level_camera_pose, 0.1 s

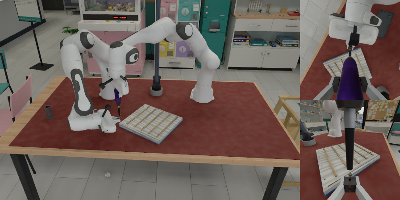R -195 864 1210, 92 16 36, 36 0 -93, 2. L -181 682 1216, -4 100 -2, -53 0 85, 35. Camera 973, 0 51 86, 100 0 0
R451716553592516536536500407002 L455670554496600498447500585035

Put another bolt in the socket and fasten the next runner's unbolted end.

R451716553592516536536500407000 L455671554496600498447500585026
